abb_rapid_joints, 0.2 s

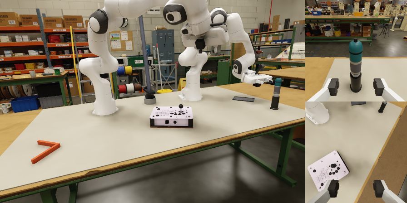R joints 7 29 37 80 19 71 -87, 577 117 1160, -28 49 -82, 87 50 0, 56. L joints -8 23 -51 147 124 85 -156, 436 699 927, 99 0 -16, 0 -100 0, 56. Camera 1278 -384 1172, -91 29 -29, 32 95 -5
T_ROB_R: MoveAbsJ [6.6,28.7,36.7,80.3,18.7,71.2,-86.6], vmax, fine, tool0;
T_ROB_R: g_MoveTo 56.4;
T_ROB_L: MoveAbsJ [-7.6,22.7,-50.7,147.4,123.7,85.2,-155.7], vmax, fine, tool0;
T_ROB_L: g_MoveTo 56.4;

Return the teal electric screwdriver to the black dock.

Stop;
